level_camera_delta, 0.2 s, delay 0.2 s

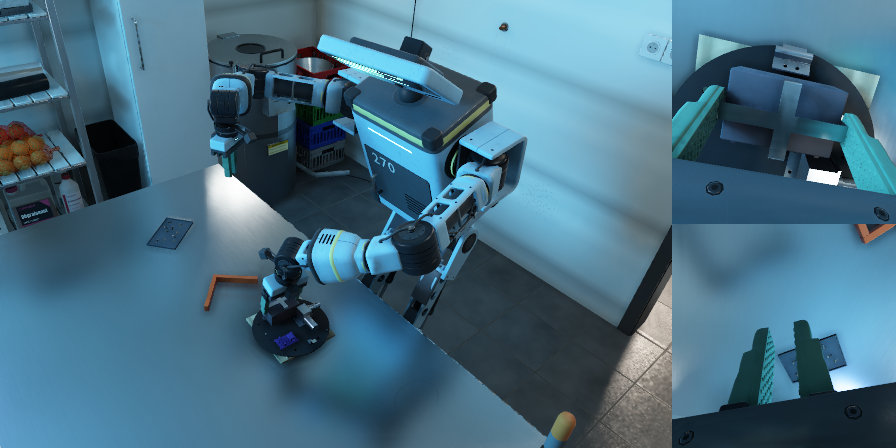R -262 822 1334, 0 100 -1, -35 0 -94, 17. L -98 1051 1043, -16 97 20, 81 1 59, 89. Base. Camera 1113, 3 60 80, 100 -5 0

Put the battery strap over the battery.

R500500500 L500509500500500500495
